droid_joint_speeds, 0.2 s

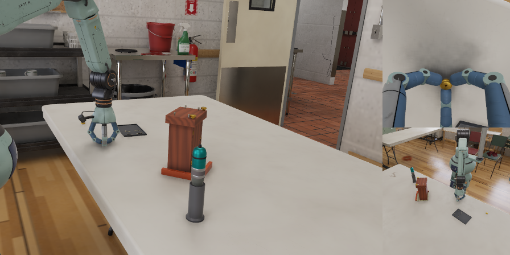R joints -30 57 97 -5 23 -40, 435 256 4, -1 0 -100, 27 96 0, 15, tips 0 -16 132, 13 7 132, -13 7 132. Torso joints 320. Base. Camera 31 -1029 494, 50 82 -29, 86 -51 6

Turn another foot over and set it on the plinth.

[0.08, -0.24, 0.14, 0.03, 0.10, 0.18, 1.00, 0.000, 0.000, 0.000, 0.000, 0.000, 0.000, 0.000, 0.000, 0.000, 0.000, 0.000, 0.000, 0.00]
